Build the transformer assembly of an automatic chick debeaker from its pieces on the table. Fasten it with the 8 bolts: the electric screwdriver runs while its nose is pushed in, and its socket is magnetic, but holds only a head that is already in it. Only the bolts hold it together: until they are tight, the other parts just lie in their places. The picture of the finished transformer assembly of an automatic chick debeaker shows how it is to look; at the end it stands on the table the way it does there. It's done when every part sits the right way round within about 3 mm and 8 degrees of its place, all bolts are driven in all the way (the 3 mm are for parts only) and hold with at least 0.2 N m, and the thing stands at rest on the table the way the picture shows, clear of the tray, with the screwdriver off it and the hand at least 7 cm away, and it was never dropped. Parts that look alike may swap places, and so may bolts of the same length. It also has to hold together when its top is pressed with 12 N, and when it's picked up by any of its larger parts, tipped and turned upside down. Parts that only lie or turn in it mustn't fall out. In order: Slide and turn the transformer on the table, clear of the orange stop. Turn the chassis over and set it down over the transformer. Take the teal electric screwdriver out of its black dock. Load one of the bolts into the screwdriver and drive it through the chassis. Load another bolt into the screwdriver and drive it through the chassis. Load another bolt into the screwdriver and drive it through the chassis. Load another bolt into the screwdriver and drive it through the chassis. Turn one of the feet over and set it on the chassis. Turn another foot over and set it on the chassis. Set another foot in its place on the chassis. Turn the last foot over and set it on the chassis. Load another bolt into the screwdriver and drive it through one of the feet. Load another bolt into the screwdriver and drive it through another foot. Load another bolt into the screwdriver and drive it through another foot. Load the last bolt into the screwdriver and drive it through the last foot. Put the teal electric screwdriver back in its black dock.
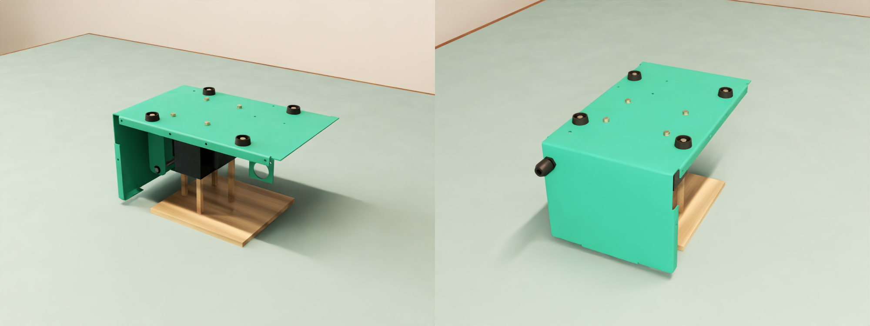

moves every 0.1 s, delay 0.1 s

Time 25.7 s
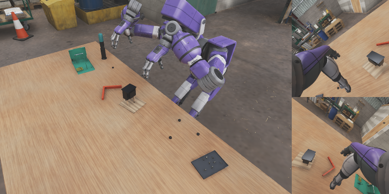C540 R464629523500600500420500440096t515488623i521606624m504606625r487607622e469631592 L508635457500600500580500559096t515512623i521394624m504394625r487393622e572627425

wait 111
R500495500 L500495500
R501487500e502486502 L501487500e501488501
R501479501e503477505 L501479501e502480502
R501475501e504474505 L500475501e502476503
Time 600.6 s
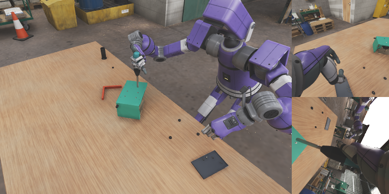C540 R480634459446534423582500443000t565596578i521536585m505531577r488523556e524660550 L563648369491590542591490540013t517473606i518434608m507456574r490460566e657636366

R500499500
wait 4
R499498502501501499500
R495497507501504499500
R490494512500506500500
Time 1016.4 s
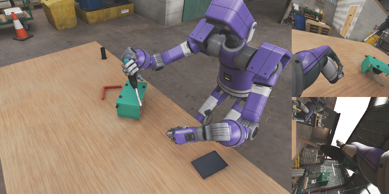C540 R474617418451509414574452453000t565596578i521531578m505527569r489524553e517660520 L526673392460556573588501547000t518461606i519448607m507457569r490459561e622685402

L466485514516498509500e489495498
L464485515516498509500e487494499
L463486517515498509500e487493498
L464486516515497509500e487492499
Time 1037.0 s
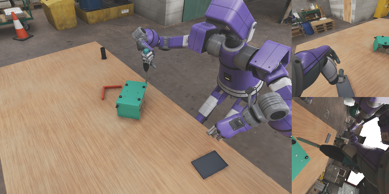C540 R495637476461535415592504460000t565596578i521531578m505527566r489524553e535650571 L567648368490590542591491541013t518473606i518434608m506456575r490460566e655645368

hold
hold
hold
hold
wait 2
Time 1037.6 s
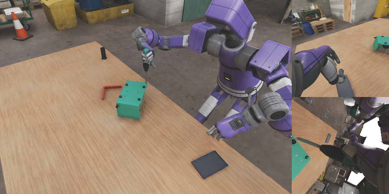C540 R495637476461536415592504460000t565596578i521531578m505527566r489524553e534650571 L567648368490590542591491541013t518473606i518434608m506456575r490460566e655645368

hold
hold
hold
hold
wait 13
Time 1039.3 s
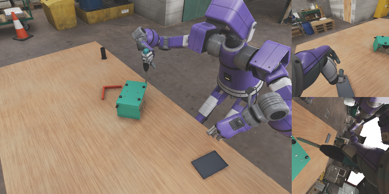C540 R495637476461536415592504460000t565596578i521531578m505527566r489524553e534650571 L567648368490590542591491541013t518473606i518434608m506456575r490460566e655645368

hold
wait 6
R499500499e499496502
R497501497501500500500
R496501495
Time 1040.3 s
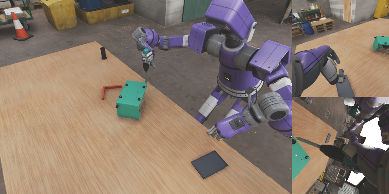C540 R495637475461536415592504460000t565596578i521531578m505527566r489524553e534649571 L567648368490590542591491541013t518473606i518434608m506456575r490460566e655645368

R495501494
R495502494501500500500
R495502494
R496502495
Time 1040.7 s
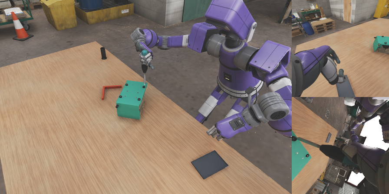C540 R492638473461536415592505460000t565596578i521531578m505527566r489524553e532648569 L567648368490590542591491541013t518473606i518434608m506456575r490460566e655645368

R498502498
R500503500
R501503501
R501502500e501498502
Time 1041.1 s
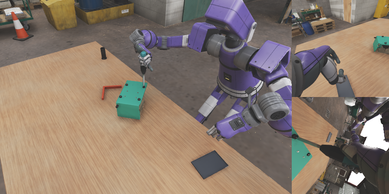C540 R491639471461536415592505460000t565596578i521531578m505527566r489524553e531648569 L567648368490590542591491541013t518473606i518434608m506456575r490460566e655645368

R501502500
hold
hold
R500499500
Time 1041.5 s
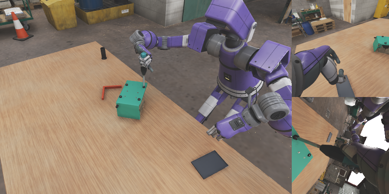C540 R491640471461536415592505460000t565596578i521531578m505527566r489524553e532648569 L567648368490590542591491541013t518473606i518434608m506456575r490460566e655645368

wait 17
R501500500
hold
R501501500
hold
